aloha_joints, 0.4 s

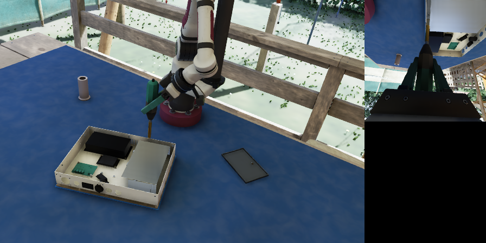R joints -40 13 130 -64 76 120, 270 33 192, 19 -64 -75, 96 30 0, 34. Camera 969 546 768, -71 -39 -58, -54 84 9
[-0.696, 0.220, 2.264, -1.109, 1.323, 2.093, 0.42]

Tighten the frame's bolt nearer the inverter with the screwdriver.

[-0.696, 0.217, 2.268, -1.106, 1.315, 2.095, 0.00]
